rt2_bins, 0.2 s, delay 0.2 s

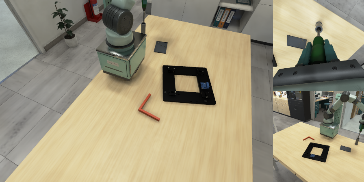R -61 458 285, 0 0 -100, -61 79 -1, 33. Camera 394 -654 743, -26 55 -79, 91 42 -1

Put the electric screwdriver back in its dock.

0 128 127 101 128 128 128 255
